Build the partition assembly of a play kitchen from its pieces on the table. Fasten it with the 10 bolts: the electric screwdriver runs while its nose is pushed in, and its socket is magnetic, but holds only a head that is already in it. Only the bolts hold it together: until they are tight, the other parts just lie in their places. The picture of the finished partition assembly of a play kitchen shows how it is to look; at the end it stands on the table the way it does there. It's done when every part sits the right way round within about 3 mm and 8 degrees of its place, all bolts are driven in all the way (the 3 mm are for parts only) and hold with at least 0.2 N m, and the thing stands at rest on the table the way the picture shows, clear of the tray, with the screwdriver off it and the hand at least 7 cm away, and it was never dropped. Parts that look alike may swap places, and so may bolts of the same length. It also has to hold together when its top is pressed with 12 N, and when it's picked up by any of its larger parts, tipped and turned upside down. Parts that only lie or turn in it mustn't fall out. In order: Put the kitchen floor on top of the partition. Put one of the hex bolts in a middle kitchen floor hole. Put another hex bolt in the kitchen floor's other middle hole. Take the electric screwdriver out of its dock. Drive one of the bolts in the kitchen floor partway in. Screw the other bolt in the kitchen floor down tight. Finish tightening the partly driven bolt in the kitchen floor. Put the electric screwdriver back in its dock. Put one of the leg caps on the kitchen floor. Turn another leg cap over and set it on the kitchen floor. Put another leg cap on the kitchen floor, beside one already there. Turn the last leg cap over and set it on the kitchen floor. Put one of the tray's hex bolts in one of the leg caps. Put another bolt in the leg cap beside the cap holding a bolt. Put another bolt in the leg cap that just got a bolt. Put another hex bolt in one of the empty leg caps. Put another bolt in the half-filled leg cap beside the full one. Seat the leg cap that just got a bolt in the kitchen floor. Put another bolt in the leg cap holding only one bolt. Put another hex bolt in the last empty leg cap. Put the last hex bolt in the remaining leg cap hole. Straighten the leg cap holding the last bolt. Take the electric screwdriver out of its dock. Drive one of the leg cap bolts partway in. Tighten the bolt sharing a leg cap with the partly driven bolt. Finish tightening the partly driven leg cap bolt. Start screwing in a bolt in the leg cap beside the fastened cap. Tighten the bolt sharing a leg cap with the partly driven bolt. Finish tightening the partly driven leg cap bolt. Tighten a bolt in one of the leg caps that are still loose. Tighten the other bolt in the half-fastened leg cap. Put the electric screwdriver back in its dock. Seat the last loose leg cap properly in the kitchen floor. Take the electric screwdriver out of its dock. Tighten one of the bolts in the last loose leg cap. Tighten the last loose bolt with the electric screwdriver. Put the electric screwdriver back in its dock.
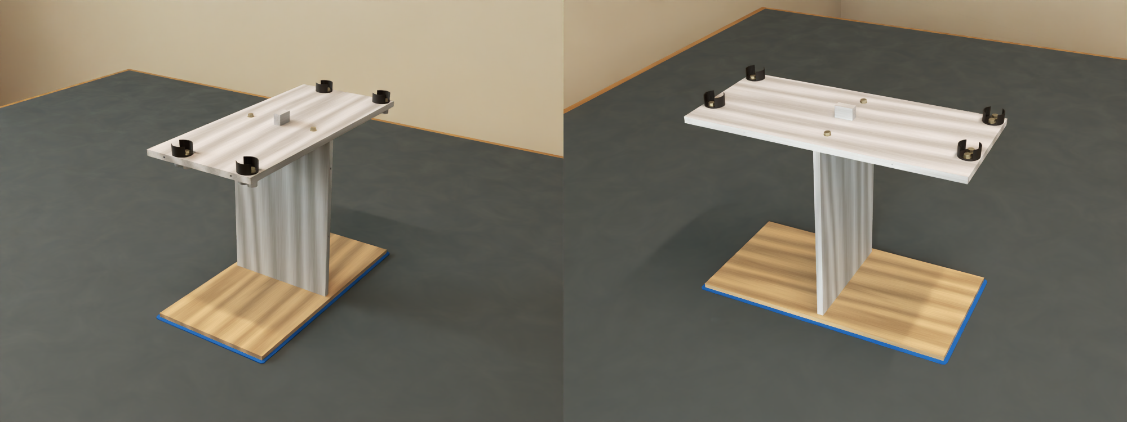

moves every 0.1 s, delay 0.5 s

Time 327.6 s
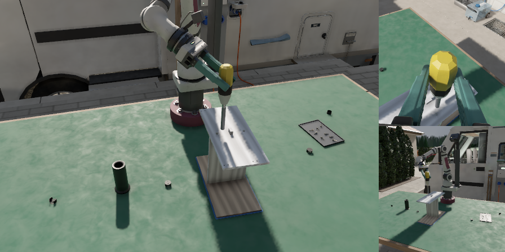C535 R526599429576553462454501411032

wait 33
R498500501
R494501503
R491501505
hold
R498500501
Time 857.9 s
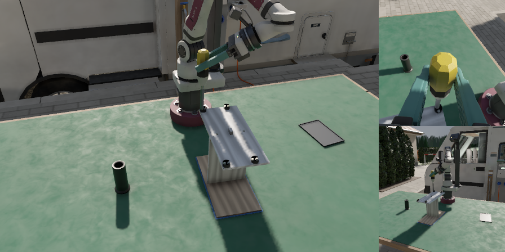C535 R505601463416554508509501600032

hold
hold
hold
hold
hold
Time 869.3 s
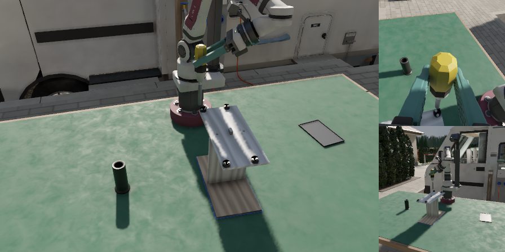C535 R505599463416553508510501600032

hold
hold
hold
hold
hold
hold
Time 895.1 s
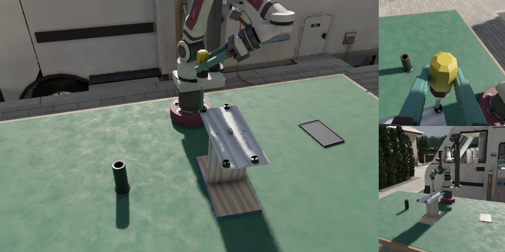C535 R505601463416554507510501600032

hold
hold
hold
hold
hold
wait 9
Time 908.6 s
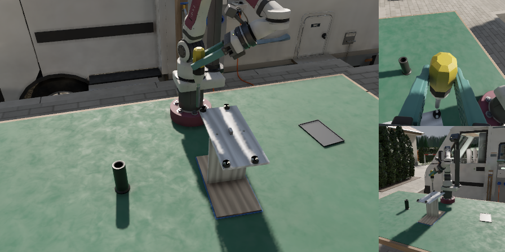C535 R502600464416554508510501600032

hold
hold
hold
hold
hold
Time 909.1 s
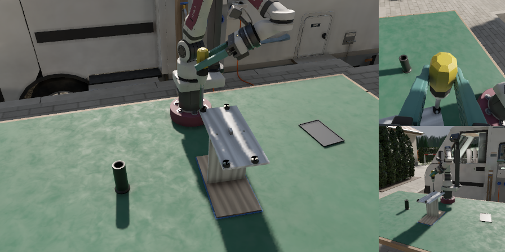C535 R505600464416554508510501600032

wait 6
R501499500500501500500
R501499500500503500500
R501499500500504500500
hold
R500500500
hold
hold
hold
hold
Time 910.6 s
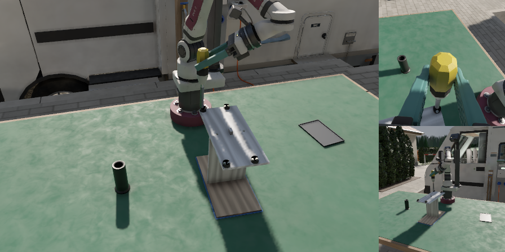C535 R505600464417554511514500599032

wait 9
R499500500
hold
hold
hold
hold
hold
hold
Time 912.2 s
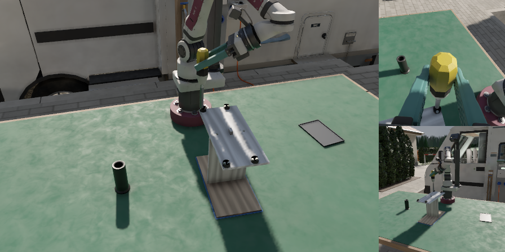C535 R505600464416554511514500599032

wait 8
R500501500
hold
R500501500
hold
hold
hold
hold
hold
hold
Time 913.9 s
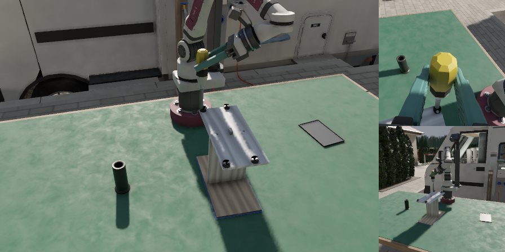C535 R505601464416554511514501599032

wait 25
R500501500
hold
hold
hold
hold
hold
hold
R500500500500500500500
hold
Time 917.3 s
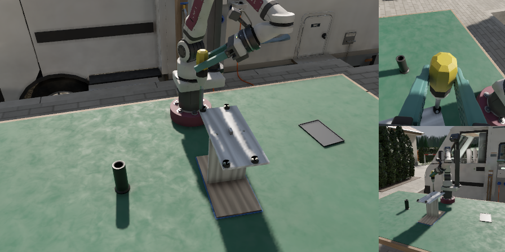C535 R505601464416554511514500599032

hold
hold
hold
hold
hold
hold
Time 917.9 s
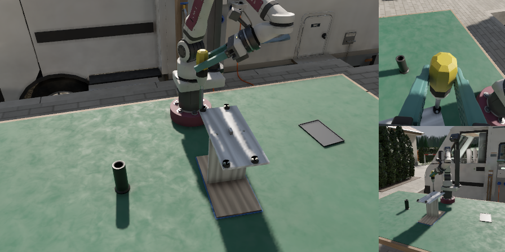C535 R505601464416553512514500599032

hold
hold
hold
hold
hold
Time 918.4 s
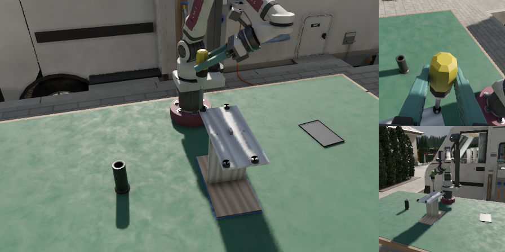C535 R505601464416553512514500599032

hold
hold
hold
hold
hold
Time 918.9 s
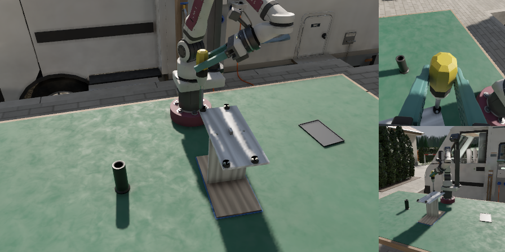C535 R505601464416553512514500599032

hold
hold
hold
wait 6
R500500498
hold
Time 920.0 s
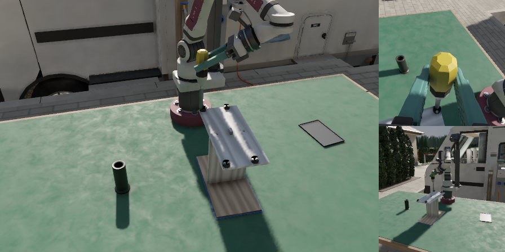C535 R505601464416553512514500599032

hold
R500500499
hold
hold
hold
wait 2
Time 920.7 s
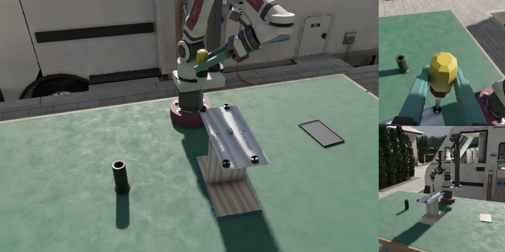C535 R505601464416553512514499599032

hold
hold
hold
hold
hold
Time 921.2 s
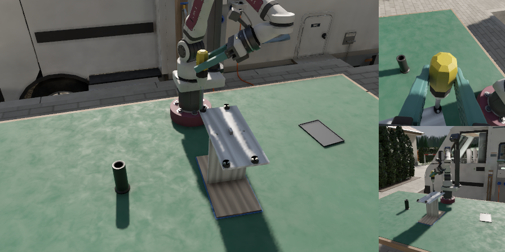C535 R505601464417554511514500599032

hold
R500500500500500501500
hold
hold
hold
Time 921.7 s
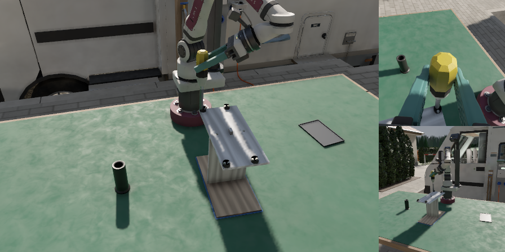C535 R505601464417554511514500599032

hold
hold
hold
hold
hold
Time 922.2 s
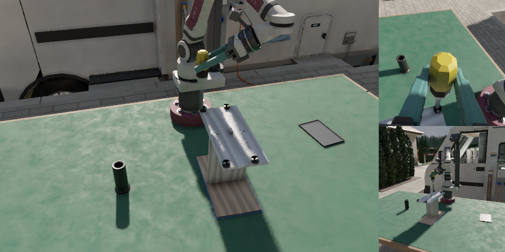C535 R505601464416554511514500599032

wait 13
R500501500
R500502500
hold
R499502500
hold
R499502500
hold
hold
R499502500
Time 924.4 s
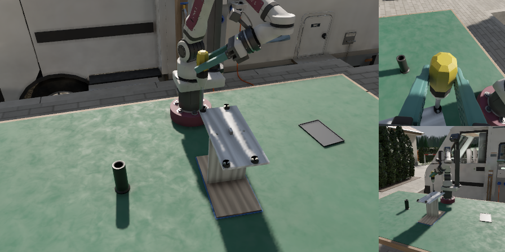C535 R505602464416553511514500599032

R500502500
R500502500
hold
hold
hold
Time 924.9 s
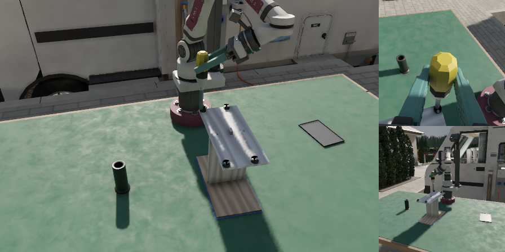C535 R505602464416553512514500599032

hold
hold
hold
hold
hold
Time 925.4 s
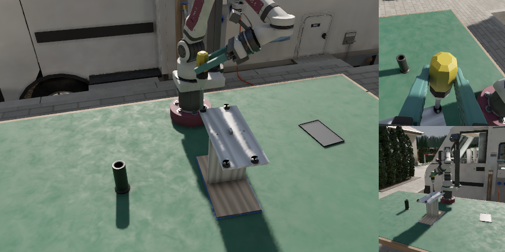C535 R505602464416553511514500599032

hold
hold
hold
hold
hold
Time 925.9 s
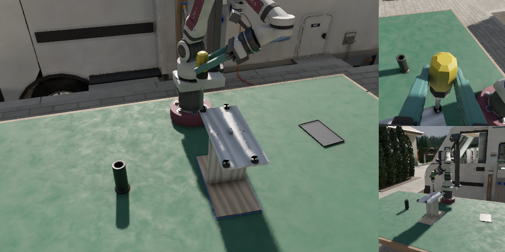C535 R505602464416553511514500599032

hold
hold
hold
R499502500
hold
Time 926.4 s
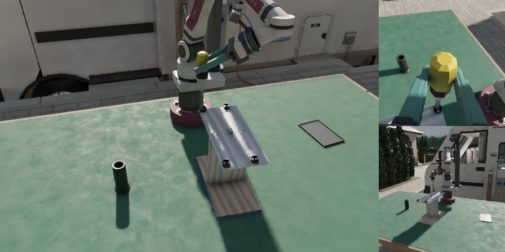C535 R505602464416553511514500599032

R500502500
R500503500
hold
hold
hold
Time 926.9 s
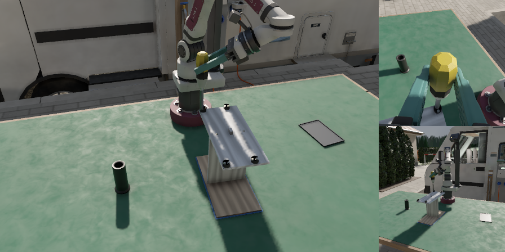C535 R505603464416554511513500599032

hold
hold
R499502501
hold
hold
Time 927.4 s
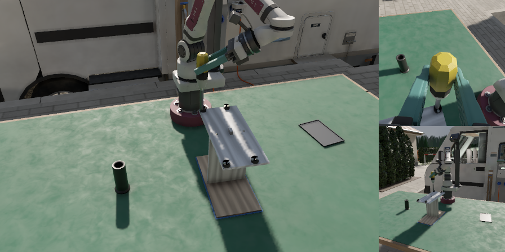C535 R505603464416553511513500599032

R499502500
hold
hold
hold
hold
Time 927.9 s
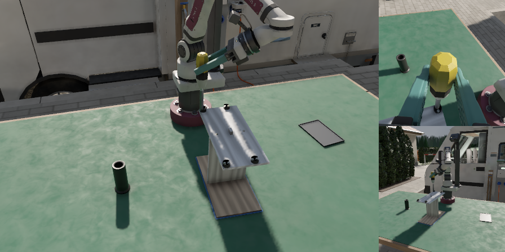C535 R505603464416554511513500599032

hold
R500502500
hold
hold
hold
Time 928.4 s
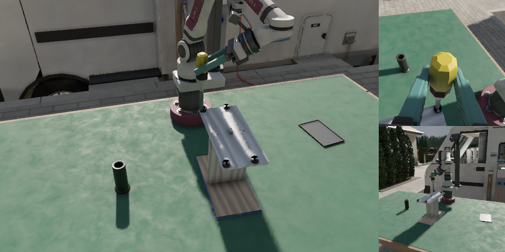C535 R505603464416554511513500599032

hold
hold
hold
R499502500
hold
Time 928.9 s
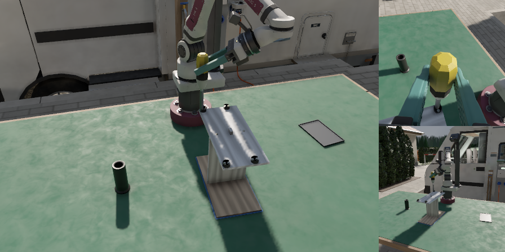C535 R505603464416553511513500599032

hold
R499502500
hold
R500503500
hold
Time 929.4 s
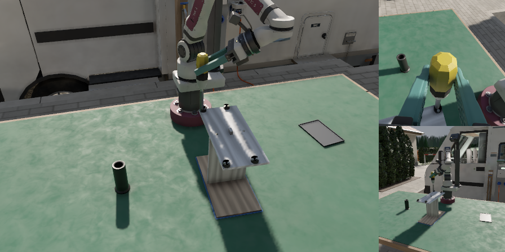C535 R505603464416553511513500599032

hold
hold
hold
hold
hold
hold
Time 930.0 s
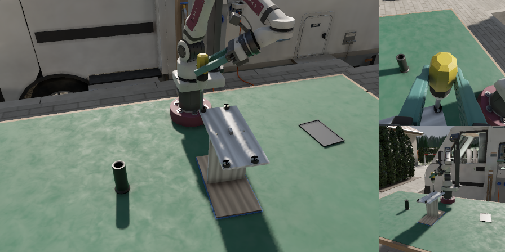C535 R505604464416553511513500599032

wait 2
R499501500499498500500
R499498500499497500500
R499496500500497500500
R499496500500498500500
R500495500
R501494499
R501496500
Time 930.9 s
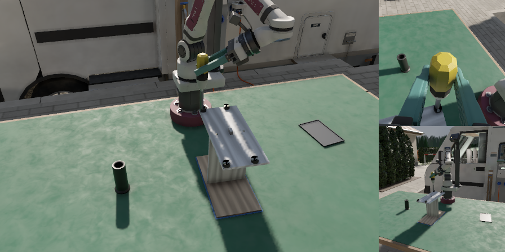C535 R505603464416553510512500599032

R500498500
hold
hold
hold
hold
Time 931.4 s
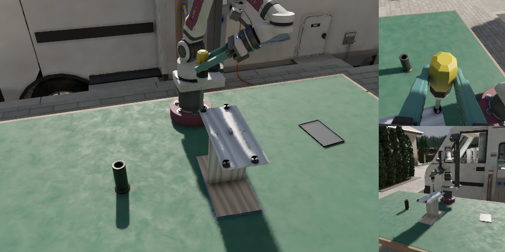C535 R505601463416553508509500600032

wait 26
R501498500
R503498501
R505498502
R505498501
R504499501
hold
R501499500
hold
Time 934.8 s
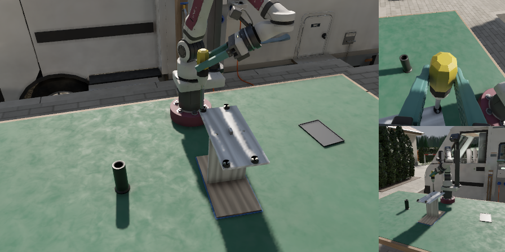C535 R506600464416553508509500600032

hold
R500500500
hold
hold
hold
hold
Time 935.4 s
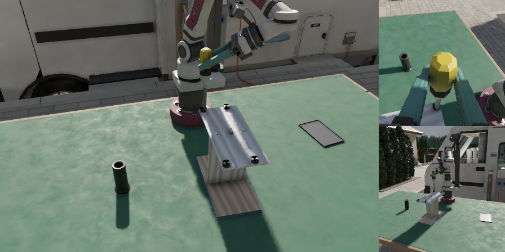C535 R507600464416553508509500600032

hold
hold
hold
hold
hold
hold
R501500500
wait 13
R500500500
R500502500
R500503500
R500503500
R500502500
R500501500
hold
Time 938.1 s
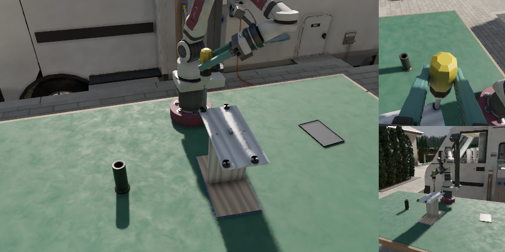C535 R507601464416553508509500600032

hold
hold
hold
hold
hold
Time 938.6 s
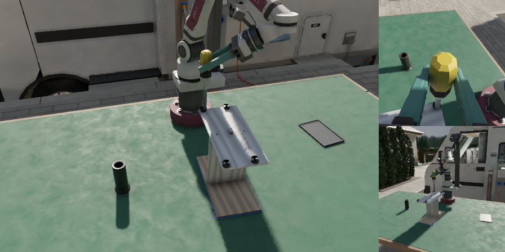C535 R508602464416553508509500600032

hold
hold
hold
hold
hold
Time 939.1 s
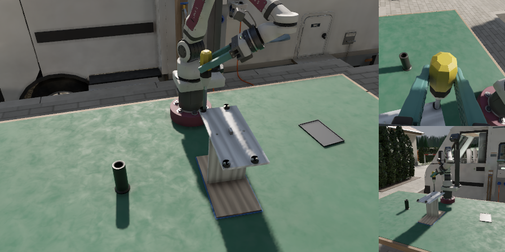C535 R508602464416553508509500600032

R500501501
R500502501
hold
R500502500
hold
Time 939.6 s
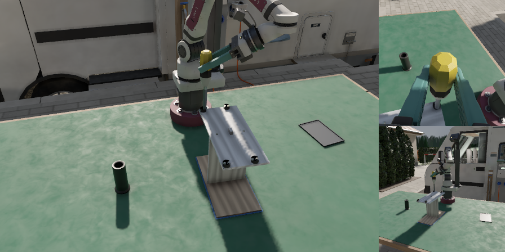C535 R508602464416553508509500600032

R499502500
R499502500
hold
R500502500
hold
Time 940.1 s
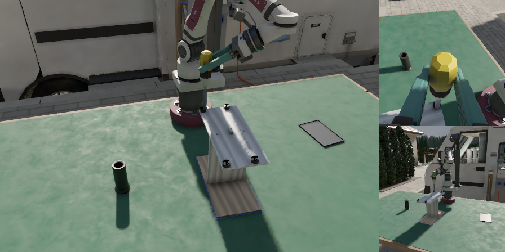C535 R508602464416553507509501600032

R500502501
hold
R500502500
hold
hold
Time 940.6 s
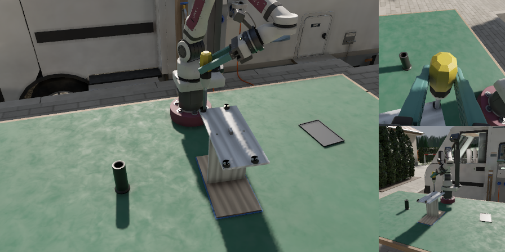C535 R508603464416553508509500600032

R499502501
hold
hold
R500502500
hold
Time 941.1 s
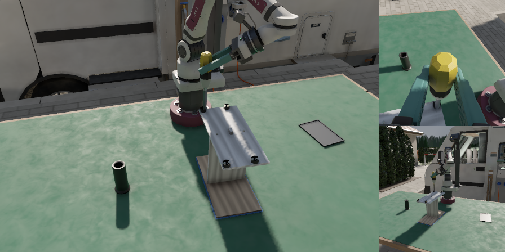C535 R508603464416553508509500600032

hold
hold
hold
hold
hold
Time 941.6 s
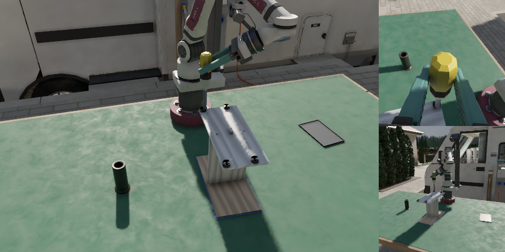C535 R508603464416553508509500600032

hold
hold
hold
hold
hold
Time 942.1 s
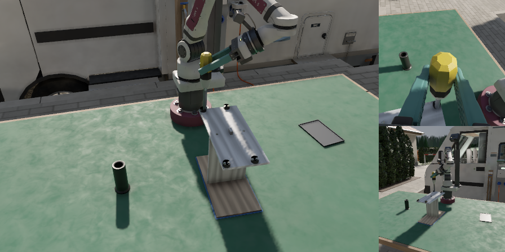C535 R508603464416553508509500600032

hold
hold
hold
R500502501
hold
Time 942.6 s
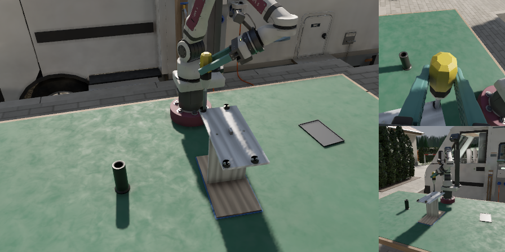C535 R508603464416553507509500600032

R500502500
hold
hold
hold
hold
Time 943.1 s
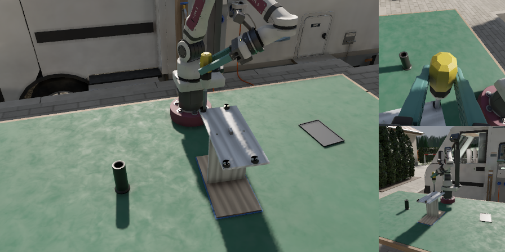C535 R508603464416553507509501600032

hold
R499502501
hold
R500502500
R500502500
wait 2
R499500500501499500500
R499498500501497500500
